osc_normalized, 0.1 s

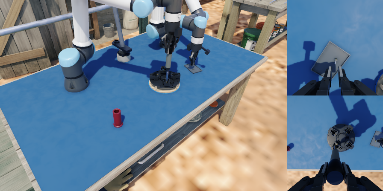R 468 -29 282, 1 -1 -100, 0 100 -1, 35. L 428 271 61, 0 0 -100, 31 -95 0, 15. Camera 1108 -781 788, -57 50 -65, 66 75 0

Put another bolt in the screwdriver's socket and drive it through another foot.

[-0.001, -0.001, -0.013, 0.000, 0.000, 0.000, 0.41, 0.000, 0.000, 0.000, 0.000, 0.000, 0.000, 0.64]
